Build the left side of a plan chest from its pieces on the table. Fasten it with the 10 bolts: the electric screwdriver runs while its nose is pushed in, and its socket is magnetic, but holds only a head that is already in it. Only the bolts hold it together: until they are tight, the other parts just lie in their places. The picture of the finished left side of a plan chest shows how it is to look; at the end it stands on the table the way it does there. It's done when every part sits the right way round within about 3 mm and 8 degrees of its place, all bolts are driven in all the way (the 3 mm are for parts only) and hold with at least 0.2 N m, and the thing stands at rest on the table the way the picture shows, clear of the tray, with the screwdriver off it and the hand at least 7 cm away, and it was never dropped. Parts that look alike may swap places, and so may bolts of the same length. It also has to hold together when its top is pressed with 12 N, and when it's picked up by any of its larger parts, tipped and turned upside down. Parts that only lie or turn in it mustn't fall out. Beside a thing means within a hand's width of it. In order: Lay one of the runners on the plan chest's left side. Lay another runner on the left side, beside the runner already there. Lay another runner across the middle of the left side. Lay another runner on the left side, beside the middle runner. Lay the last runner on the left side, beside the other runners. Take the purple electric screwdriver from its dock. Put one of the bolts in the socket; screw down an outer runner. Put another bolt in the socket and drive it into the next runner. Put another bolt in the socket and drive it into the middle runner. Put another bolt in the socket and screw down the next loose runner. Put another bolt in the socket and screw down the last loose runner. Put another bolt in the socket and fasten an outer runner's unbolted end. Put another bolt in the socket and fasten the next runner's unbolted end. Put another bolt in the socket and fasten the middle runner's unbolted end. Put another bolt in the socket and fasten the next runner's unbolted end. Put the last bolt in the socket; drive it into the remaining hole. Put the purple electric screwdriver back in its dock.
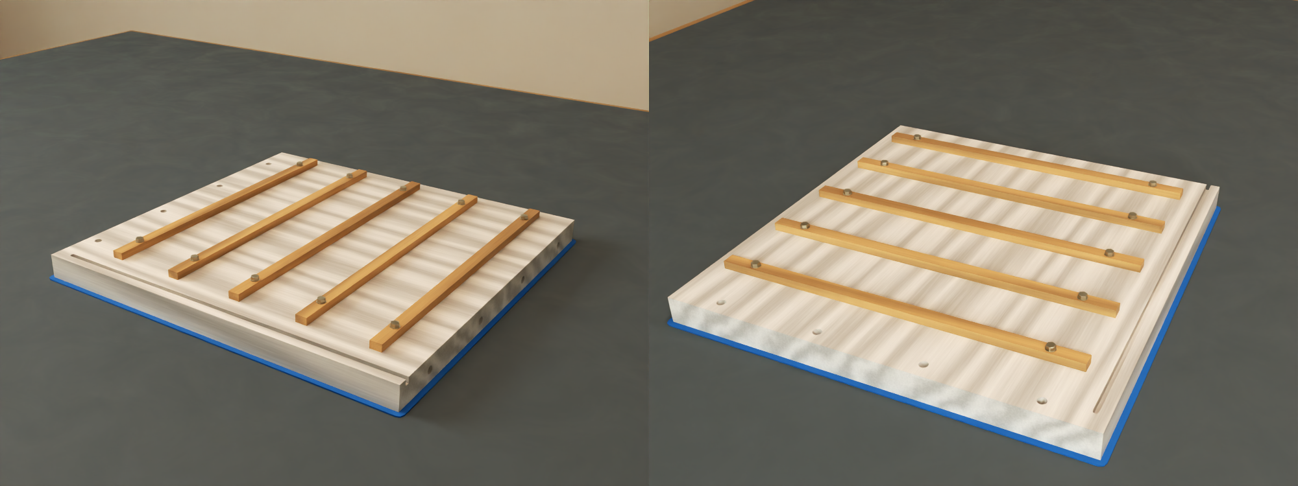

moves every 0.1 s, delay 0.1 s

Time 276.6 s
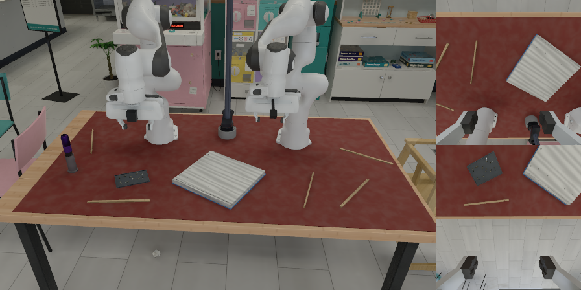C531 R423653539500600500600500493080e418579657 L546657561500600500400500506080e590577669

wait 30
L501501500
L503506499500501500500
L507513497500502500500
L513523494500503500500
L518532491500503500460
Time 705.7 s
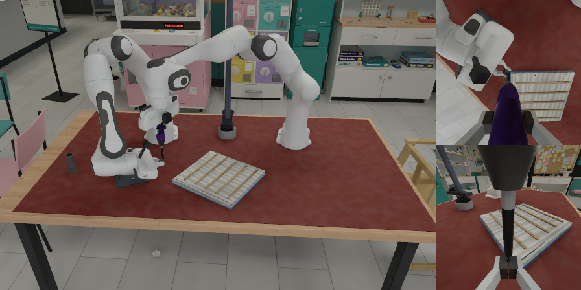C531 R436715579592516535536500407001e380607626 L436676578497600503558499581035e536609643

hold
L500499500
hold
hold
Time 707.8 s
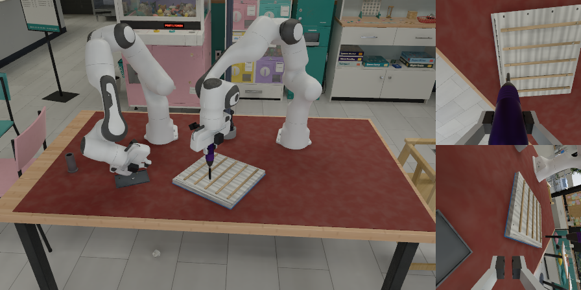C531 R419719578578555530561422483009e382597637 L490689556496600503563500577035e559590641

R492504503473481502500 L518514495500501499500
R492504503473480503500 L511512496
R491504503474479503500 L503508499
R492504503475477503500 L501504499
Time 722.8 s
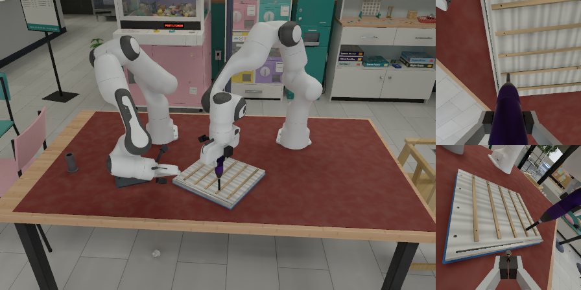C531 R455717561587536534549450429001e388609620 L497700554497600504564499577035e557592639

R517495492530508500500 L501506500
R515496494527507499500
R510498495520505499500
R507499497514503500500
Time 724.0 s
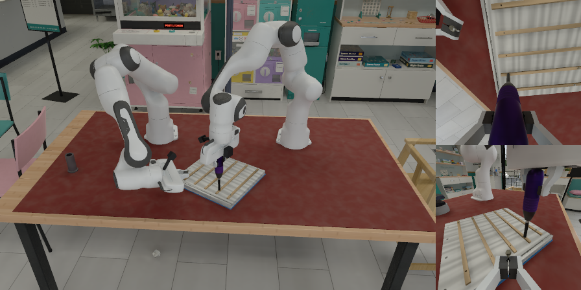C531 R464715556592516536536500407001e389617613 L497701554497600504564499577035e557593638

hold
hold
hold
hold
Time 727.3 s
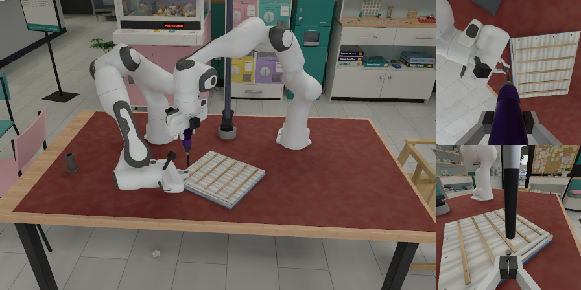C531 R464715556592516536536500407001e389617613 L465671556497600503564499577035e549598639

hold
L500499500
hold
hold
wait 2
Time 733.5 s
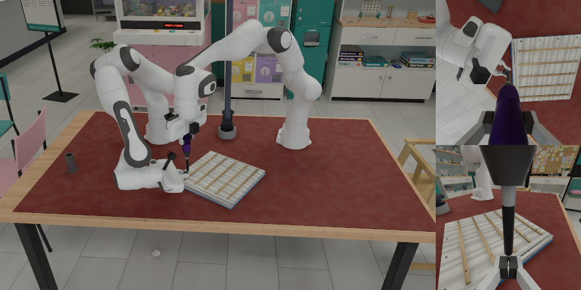C531 R464715556592516536536500407001e389617613 L465676556496600503559500581035e548599638

L501499501500482500500
L499499501500482499500
L498500500500482499500
L499500499500482500500
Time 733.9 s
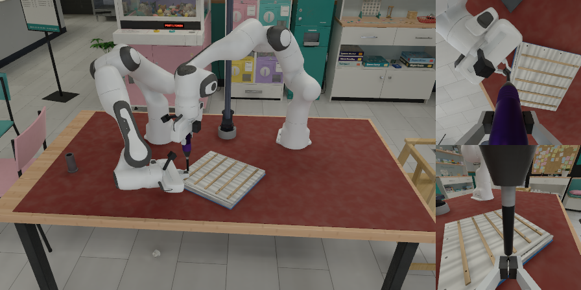C531 R464715556592516536536500407001e389617613 L465676556495600501535500594035e548598640

L501500499500482500500
L501499500500482500500
L501500501500482500500
L501499501500482500500
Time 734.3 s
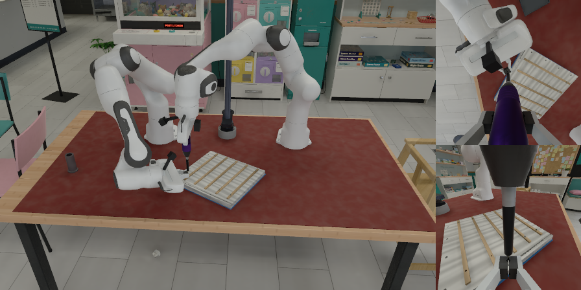C531 R464715556592516536536500407001e389617613 L465676556495600501508500600035e548598641

L500499501500482500500
L499498501500482499500e495502506
L499498501500482499500
L500498501500482499500
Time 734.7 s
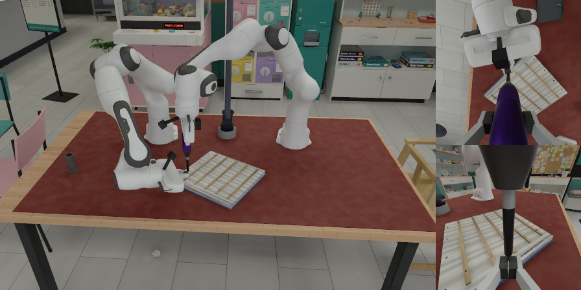C531 R464715556592516536536500407001e389617613 L465676556495600499480500598035e547598643

L500499501500482500500
L500499500501482500500
L500499501500483500500
L500500501
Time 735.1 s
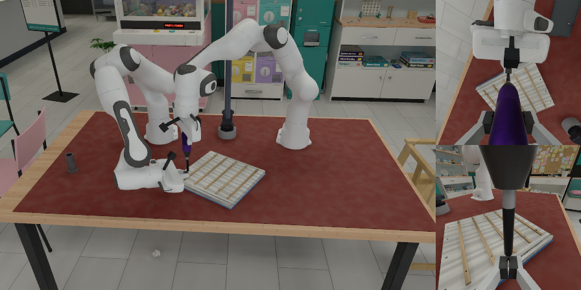C531 R464715556592516536536500407001e389617613 L465676556496600498454500589035e546598644

L500500500500501500500
L500500499501505500500
hold
hold
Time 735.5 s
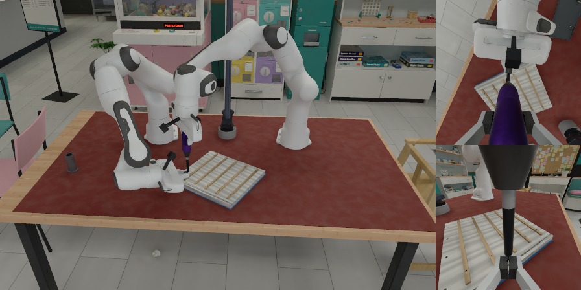C531 R464715556592516536536500407001e389617613 L465676556496600498453500588035e546599645

hold
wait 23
R500500500500500500515
R500500500500500500508
hold
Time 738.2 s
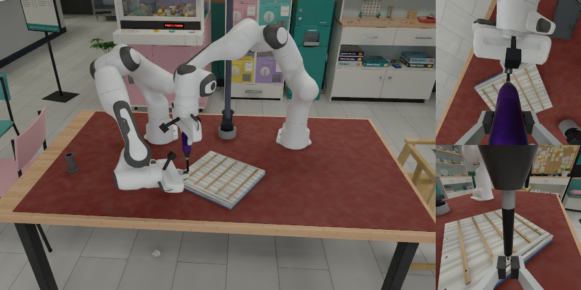C531 R464715556592516536536500407013e389617613 L465677557496600498453500588035e546599645

hold
R499500500
R496499498
R491499497 L501500500
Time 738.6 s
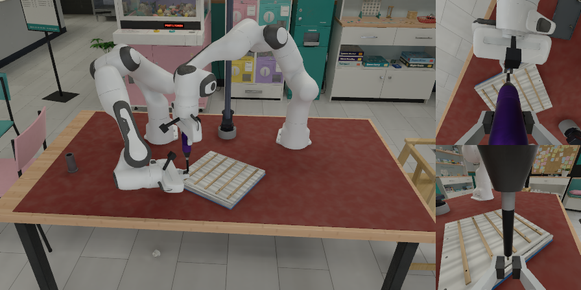C531 R464715556592516536536500407009e389617613 L465677557496600498453500588035e546599645

R484498496497500500500 L505503502500499500500
R480498497492499500491 L511508504500498500500
R479498499486497499500 L520515506500498500500
R480500502480495499500 L528520507500498500500
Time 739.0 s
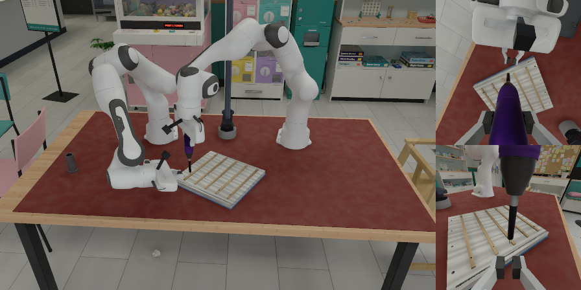C531 R457714555592519535537492408008e387616614 L468679558496600498452500587035e547597645

R483503506473494499500 L533524509500497500500
R486504509469492499500 L533525510500497500500e512490507
R487505512468490499500 L528523509501497500500
R486504512468489499500 L519518506
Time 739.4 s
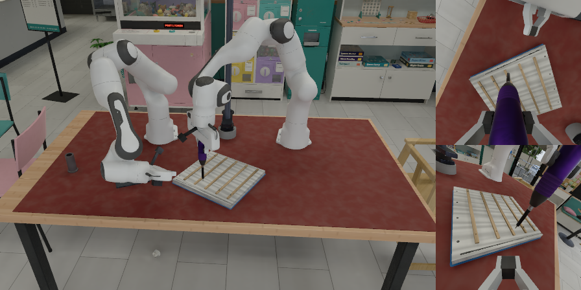C531 R450715558589531534546456423000e386612618 L482690561496600497448500585035e552592648

R485504512468488500500e497485515 L510512503
R485504512469486500500 L504508502
R485503512470485500500 L500503501
R486503511470484500500 L500501500
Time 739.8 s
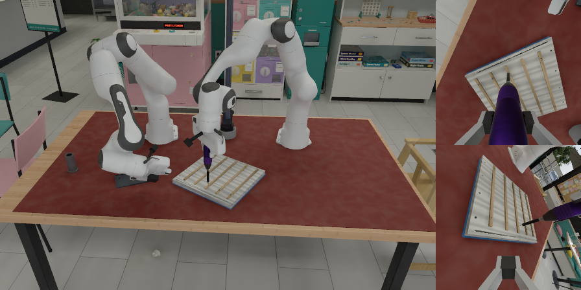C531 R444717563583546532556426462000e385605625 L486695563496600498447499585035e553592648

R485504511471483501500
R486504511472482501500
R486504511472481501500
R486505511473480501500
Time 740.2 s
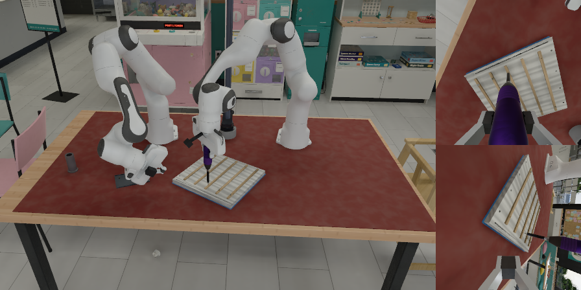C531 R437719568574560529560421512000e386600631 L486696563496600498447499585035e553592648

R486505511474479502500
R486504511474478502500
R485503512475477502500
R485504512477476502500
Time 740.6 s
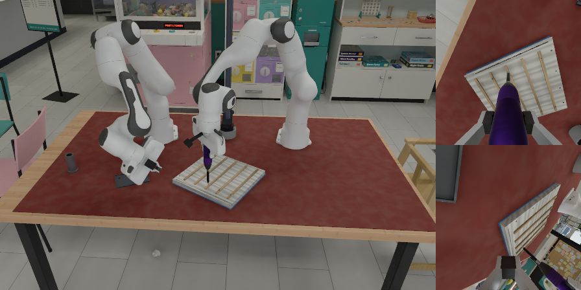C531 R431721573564573524549437560000e387595637 L486696563496600498447499585035e553592648

R485505512478475503500
R486505512478474503500e503492512
R485504512479474504500
R485504511480473504500
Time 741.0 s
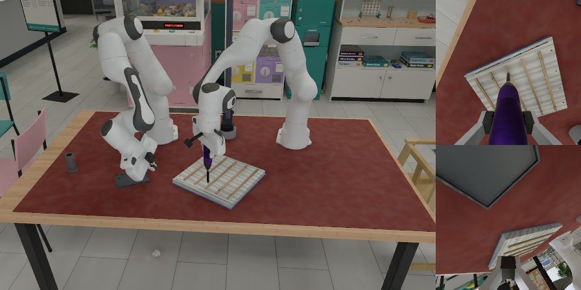C531 R425723578552583520521465591000e389591642 L486696563496600498447499585035e553592648

R485504511482472504500
R484504512483472505500
R484503512484471506500
R486503512485471506500
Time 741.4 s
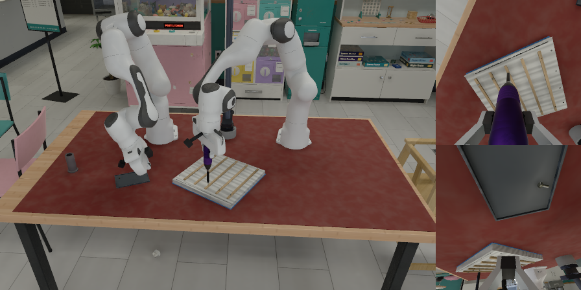C531 R418725583539591515481492598000e391587647 L486696563496600498447499585035e553592648

R486504511486470506500
R486504511487470506500
R485503512488469507500
R485503512489469508500
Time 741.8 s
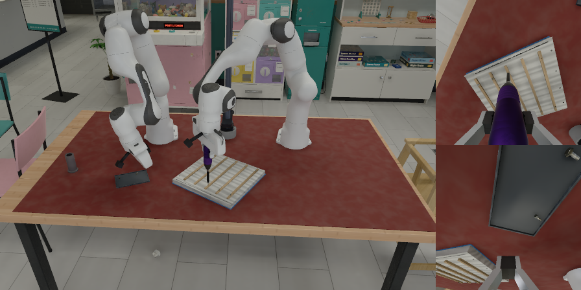C531 R412726587525596509439508579000e395585650 L486696563496600498447499585035e553592648

R485503512490469508500
R486504512492469508500
R486505511493470508500
R487507509495473508500
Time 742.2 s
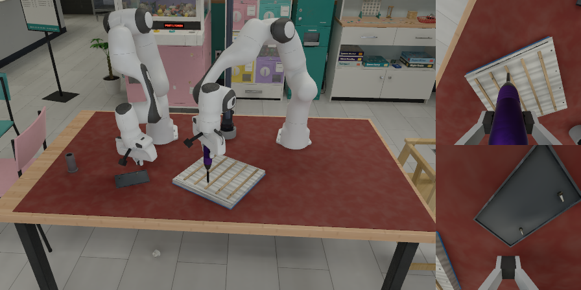C531 R406728592510599504409508540000e398583653 L486696563496600498447499585035e553592648

R489511506496480507500
R493516505498486505500
R496518504499492502500
R498516502500497501500
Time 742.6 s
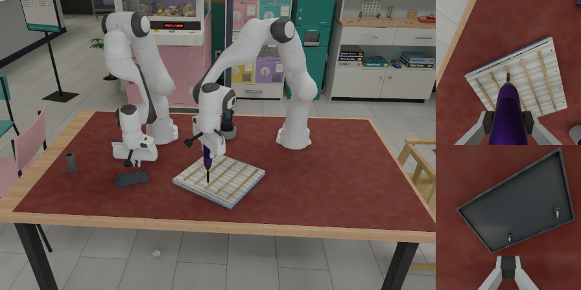C531 R402733595501600500401501513000e397585649 L486696563496600498447499585035e553592648

R499512502
R500508501
R500504501500500500500
hold
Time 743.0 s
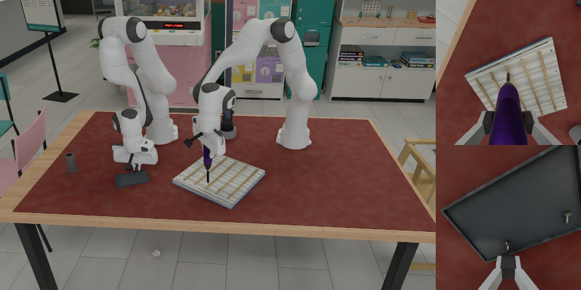C531 R401738596500600500401500512000e393589642 L486696563496600498447499585035e553592648

hold
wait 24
R500501499 L500500500
R500503499 L500500499
R500504500500501500500 L500501499
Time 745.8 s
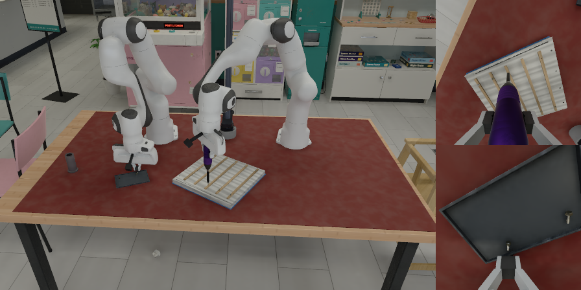C531 R401738595500600500401500512000e393589642 L486696563496600498447499585035e553592648

R500505500 L499501499
R500504499 L499502500
R500502497 L499503500
R500500496 L500502501
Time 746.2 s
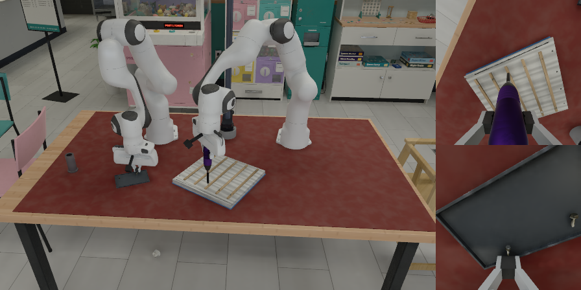C531 R401740595500600500401500513000e392591640 L485697562496600498447499585035e552593648

R500500496
R500500496 L500499500
R500499495
R499499495
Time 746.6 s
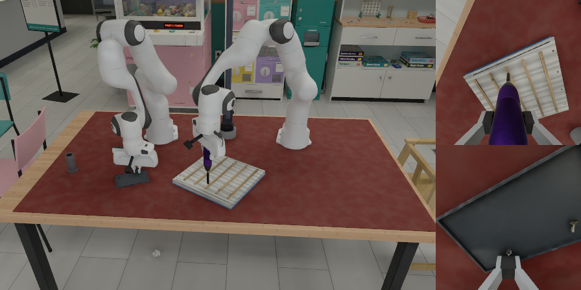C531 R401740594500600500401500513000e392591639 L486698563496600498447500585035e552593648

R499500496
R499500497
R499500497
R499500496
